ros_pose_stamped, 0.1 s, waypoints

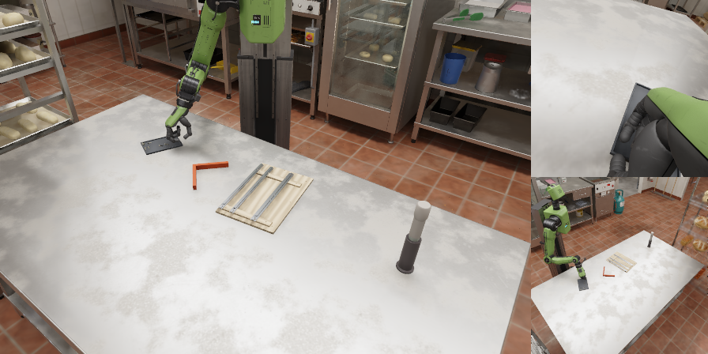R 423 -294 18, 14 25 -96, 52 -84 -14, 8, tips 17 30 107, 18 64 108, 6 44 74, -10 40 66. Base. Camera 1760 153 845, -80 -7 -59, -8 100 0
pose: {position: {x: 0.4232, y: -0.2938, z: 0.0180}, orientation: {x: -0.954, y: -0.262, z: -0.103, w: 0.102}}
gripper: {position: 0.0083}
thumb: {thumb_x: 0.0174, thumb_y: 0.0303, thumb_z: 0.1066}
index: {index_x: 0.0176, index_y: 0.0636, index_z: 0.1078}
middle: {middle_x: 0.0064, middle_y: 0.0437, middle_z: 0.0740}
ring: {ring_x: -0.0102, ring_y: 0.0397, ring_z: 0.0664}
base: {forward: 0.0000, left: 0.0000, turn_left: 0.000}

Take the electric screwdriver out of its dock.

pose: {position: {x: 0.4231, y: -0.2933, z: 0.0459}, orientation: {x: -0.955, y: -0.258, z: -0.102, w: 0.106}}
gripper: {position: 0.0089}
thumb: {thumb_x: 0.0174, thumb_y: 0.0301, thumb_z: 0.1066}
index: {index_x: 0.0170, index_y: 0.0636, index_z: 0.1078}
middle: {middle_x: 0.0061, middle_y: 0.0430, middle_z: 0.0733}
ring: {ring_x: -0.0102, ring_y: 0.0397, ring_z: 0.0665}
